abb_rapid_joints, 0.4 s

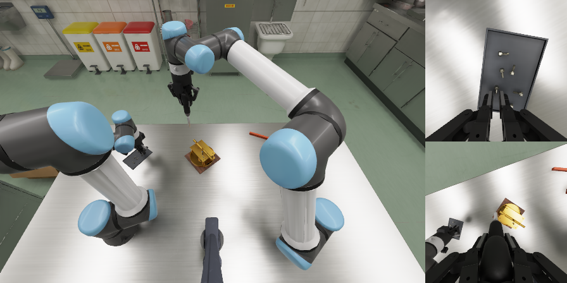R joints 39 27 54 81 90 57, 504 111 367, 1 0 -100, -31 -95 -1, 35. L joints -17 5 137 142 90 -45, 458 407 37, -1 0 -100, 46 89 0, 10. Camera -86 -1 856, 60 -1 -80, -2 -100 0
T_ROB_R: MoveAbsJ [39.0,26.7,53.9,81.0,90.4,57.2], vmax, fine, tool0;
T_ROB_R: g_MoveTo 35.1;
T_ROB_L: MoveAbsJ [-17.5,4.9,137.3,142.0,90.4,-45.1], vmax, fine, tool0;
T_ROB_L: g_MoveTo 10.4;

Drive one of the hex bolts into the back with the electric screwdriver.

T_ROB_R: MoveAbsJ [39.0,26.7,53.7,80.9,90.4,57.2], vmax, fine, tool0;
T_ROB_R: g_MoveTo 25.1;
T_ROB_L: MoveAbsJ [-17.3,6.2,137.8,143.8,90.9,-44.4], vmax, fine, tool0;
